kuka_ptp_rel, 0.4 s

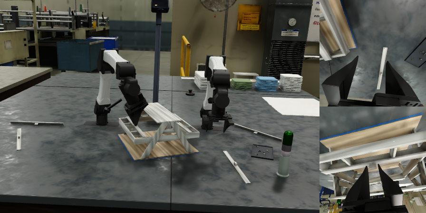R joints 30 20 82 74 63 -81, 362 -79 119, -17 43 -89, -93 -37 0, 28. L joints 1 25 76 79 90 1, 398 295 111, -1 1 -100, 1 100 1, 75. Camera 1751 82 589, -96 -3 -27, -4 100 3

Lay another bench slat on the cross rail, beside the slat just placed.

R: PTP_REL {A1 0.00, A2 -0.43, A3 0.00, A4 0.00, A5 0.00, A6 0.00}
R: GRIP(31.8)
